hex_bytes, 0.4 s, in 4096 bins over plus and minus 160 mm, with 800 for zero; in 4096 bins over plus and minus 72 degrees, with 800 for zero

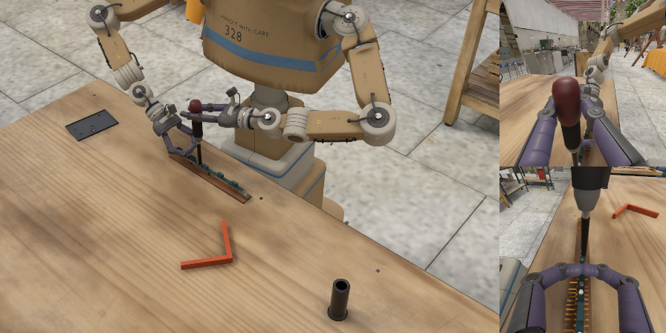R -188 1122 1307, 65 50 -57, -66 0 -75, 0, tips 0 -7 129, 0 4 130. L -164 957 1307, -89 9 44, 44 0 90, 11, tips 0 -8 150, 0 -36 157. Base. Camera 1178, -1 67 74, 100 1 0

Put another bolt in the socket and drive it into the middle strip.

800800800800800800FFF800800800800800800800800800800800800FFF8007FD805800800800800800800
